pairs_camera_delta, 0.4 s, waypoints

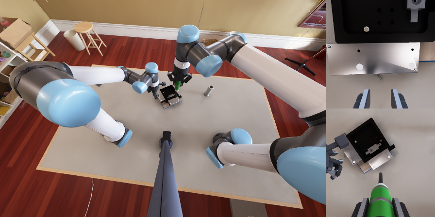R 90 -153 645, 0 40 92, 99 11 -5, 31. L -68 -109 890, 0 47 88, 43 80 -42, 28. Camera 842, 0 -42 -91

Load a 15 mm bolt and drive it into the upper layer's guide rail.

R: position x=+0 y=+0 z=-1 grip=-31 | L: position x=+1 y=+24 z=+51 rotation rx=+3.4 ry=+1.4 rz=+2.3
